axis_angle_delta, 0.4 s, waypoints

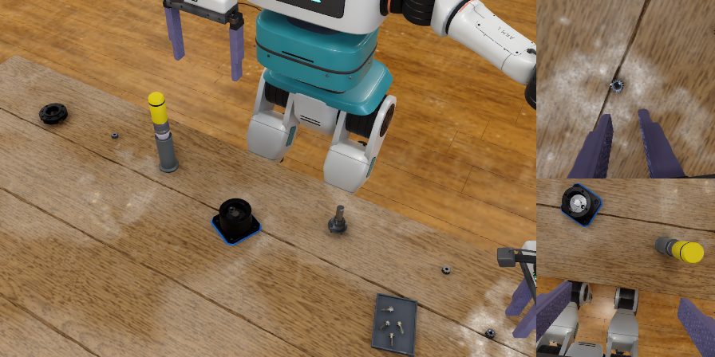R 361 -92 295, 0 0 -100, 0 -100 0, 128. L 453 623 42, -1 0 -100, -86 -51 1, 32. Base. Camera 1085 457 945, -58 -33 -74, -49 87 0

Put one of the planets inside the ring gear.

right position: 0.0 0.0 0.0
left position: 2.2 -1.3 -0.6; rotation: 0.01 -0.01 -1.00 34.4
base: 0.0 0.0 0.0
